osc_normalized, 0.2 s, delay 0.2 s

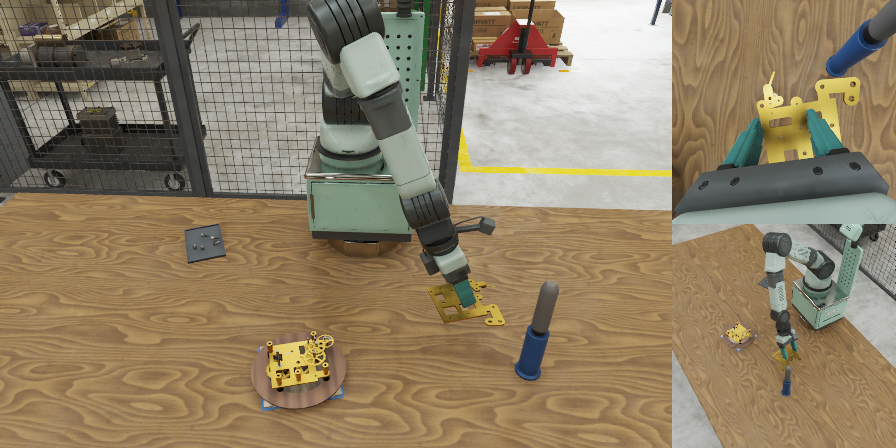R 324 212 115, -8 38 -92, 96 27 3, 62. Camera 1105 63 806, -82 -10 -57, -10 99 -3

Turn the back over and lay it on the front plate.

[0.128, -0.259, 0.024, -0.006, -0.008, 0.003, -0.10]
